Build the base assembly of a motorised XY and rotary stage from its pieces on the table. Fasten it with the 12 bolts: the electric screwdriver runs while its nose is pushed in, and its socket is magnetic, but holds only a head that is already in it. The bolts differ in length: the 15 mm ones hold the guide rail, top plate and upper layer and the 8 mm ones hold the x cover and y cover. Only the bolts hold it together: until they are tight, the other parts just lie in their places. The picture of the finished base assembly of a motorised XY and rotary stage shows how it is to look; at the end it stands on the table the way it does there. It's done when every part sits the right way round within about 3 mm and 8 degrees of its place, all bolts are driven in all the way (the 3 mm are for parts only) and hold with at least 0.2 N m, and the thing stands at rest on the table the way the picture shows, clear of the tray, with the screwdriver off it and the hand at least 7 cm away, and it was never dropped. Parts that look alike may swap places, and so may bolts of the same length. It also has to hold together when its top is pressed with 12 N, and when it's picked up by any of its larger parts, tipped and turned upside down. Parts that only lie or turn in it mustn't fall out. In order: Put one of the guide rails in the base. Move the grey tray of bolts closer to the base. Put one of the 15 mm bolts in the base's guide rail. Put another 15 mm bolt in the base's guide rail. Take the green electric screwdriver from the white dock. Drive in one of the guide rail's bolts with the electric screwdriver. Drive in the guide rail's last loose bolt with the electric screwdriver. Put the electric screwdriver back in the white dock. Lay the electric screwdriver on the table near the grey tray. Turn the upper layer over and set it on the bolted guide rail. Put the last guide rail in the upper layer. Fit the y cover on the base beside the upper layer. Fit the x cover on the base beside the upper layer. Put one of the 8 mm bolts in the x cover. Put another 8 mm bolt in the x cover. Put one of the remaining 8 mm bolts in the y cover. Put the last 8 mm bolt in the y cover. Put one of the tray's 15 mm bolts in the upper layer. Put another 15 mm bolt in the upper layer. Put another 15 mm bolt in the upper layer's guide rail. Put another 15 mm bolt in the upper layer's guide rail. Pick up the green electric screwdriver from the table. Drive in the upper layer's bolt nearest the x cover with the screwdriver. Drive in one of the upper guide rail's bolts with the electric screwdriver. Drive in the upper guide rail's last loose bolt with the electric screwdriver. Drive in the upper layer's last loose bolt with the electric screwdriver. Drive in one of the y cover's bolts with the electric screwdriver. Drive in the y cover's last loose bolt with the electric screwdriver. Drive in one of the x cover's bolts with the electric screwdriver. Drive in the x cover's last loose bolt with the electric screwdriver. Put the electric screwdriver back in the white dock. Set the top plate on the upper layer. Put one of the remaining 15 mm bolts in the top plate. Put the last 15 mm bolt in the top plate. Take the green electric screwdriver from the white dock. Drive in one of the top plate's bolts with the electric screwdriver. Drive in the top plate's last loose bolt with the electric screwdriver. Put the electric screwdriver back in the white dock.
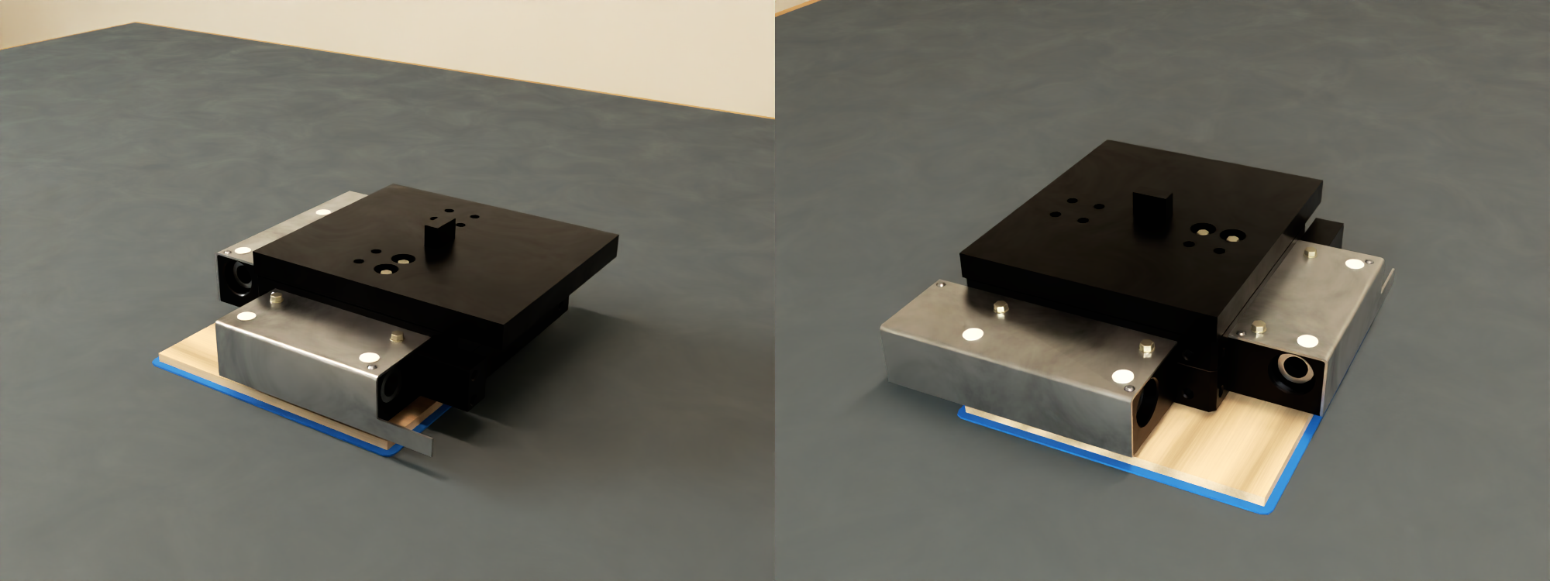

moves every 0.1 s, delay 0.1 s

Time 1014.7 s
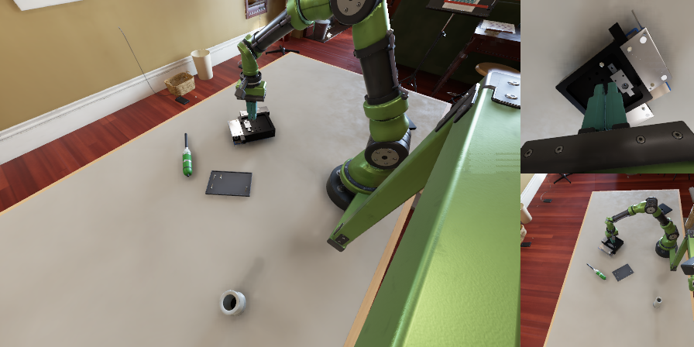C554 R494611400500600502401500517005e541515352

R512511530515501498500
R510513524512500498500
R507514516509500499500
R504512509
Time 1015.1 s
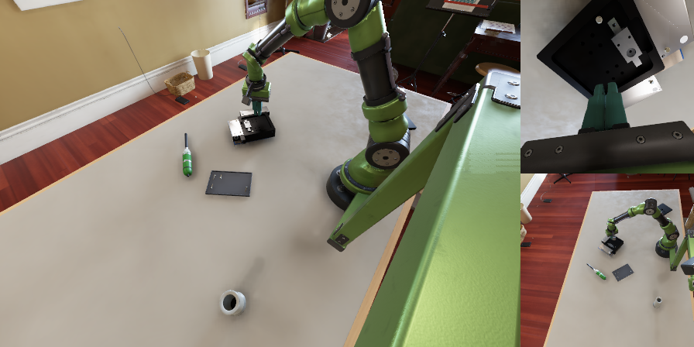C554 R499616412503598521402500517005e539516351

R502509503502500500500
R500505501
R499502500
R500501500
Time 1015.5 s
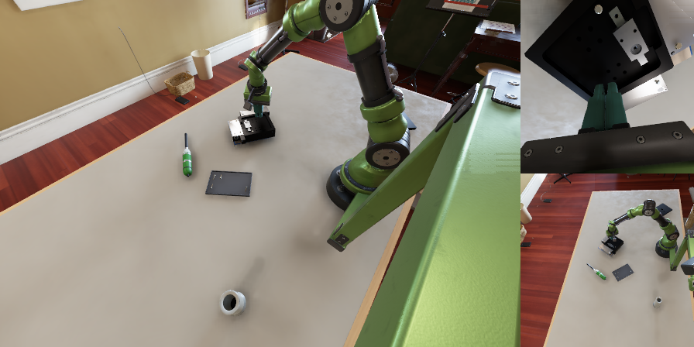C554 R500620413503597525402499517005e537517351

hold
hold
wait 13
R499501500499500500500
R499501500499500501500
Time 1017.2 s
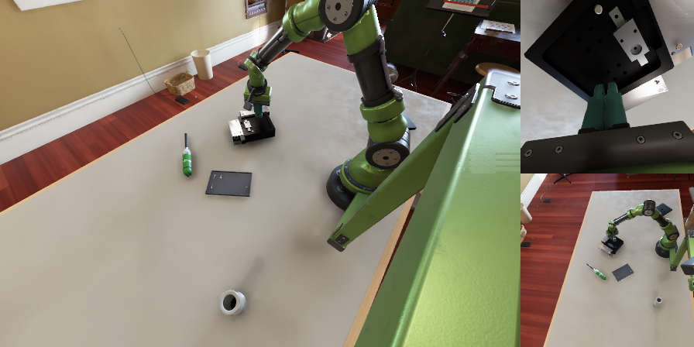C554 R500620413503597524402499517005e537517351

R500501500499500501500
R500501500499500501500
hold
hold
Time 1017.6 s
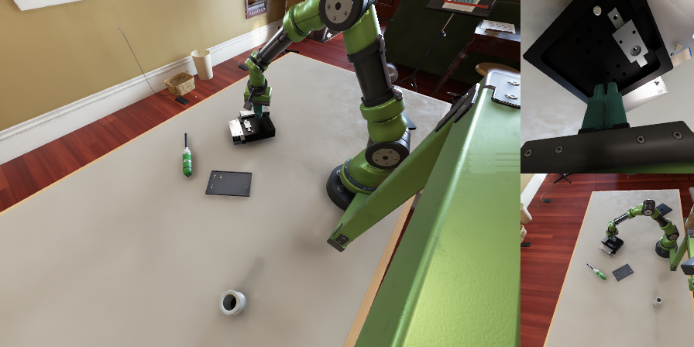C554 R500620413502597523402498518005e538517352

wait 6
R500501500
R500504500
R500504500
R500502500
hold
